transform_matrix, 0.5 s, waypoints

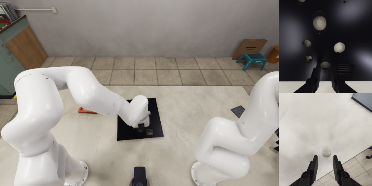R 189 -772 66, 0 0 -100, 75 -67 0, 37. L 305 -5 35, 0 -1 -100, 10 -100 1, 24. Camera -82 0 806, 66 0 -75, 0 -100 0
right matrix: 0.665 0.747 0.001 0.189 0.747 -0.665 0.002 -0.772 0.002 -0.001 -1.000 0.066; gripper: 0.037
left matrix: 0.995 0.099 -0.003 0.305 0.099 -0.995 -0.009 -0.005 -0.004 0.008 -1.000 0.035; gripper: 0.024

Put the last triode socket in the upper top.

left matrix: 0.994 0.112 -0.003 0.306 0.112 -0.994 -0.008 -0.005 -0.004 0.007 -1.000 0.051; gripper: 0.038
